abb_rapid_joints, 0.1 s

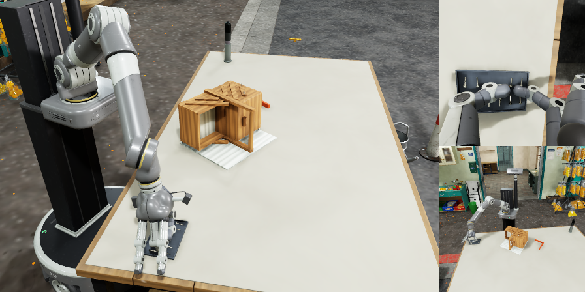R joints 17 49 -19 86 19 42 12, 667 -325 23, 23 -7 -97, 28 -95 13, 5, tips 0 -16 158, 30 123 159, 0 13 160, -30 124 157. Torso joints 674. Base. Camera 1168 -934 855, -40 73 -55, 88 48 0
MoveAbsJ [16.7,48.8,-18.7,86.3,18.7,41.7,12.0], vmax, fine, tool0;
g_MoveTo 5.4;
Set_thumb [0.0,-15.6,157.8];
Set_index [30.3,122.6,158.9];
Set_middle [0.0,13.1,159.8];
Set_ring [-30.3,124.5,156.9];
Set_torso [674.4];
Set_base [0.0,0.0,0.0];

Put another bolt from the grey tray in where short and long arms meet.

MoveAbsJ [16.7,49.0,-18.6,86.4,18.9,41.3,12.0], vmax, fine, tool0;
g_MoveTo 5.2;
Set_thumb [0.0,-15.5,157.9];
Set_index [30.3,125.5,156.1];
Set_middle [0.0,13.0,159.9];
Set_ring [-30.3,124.5,156.8];
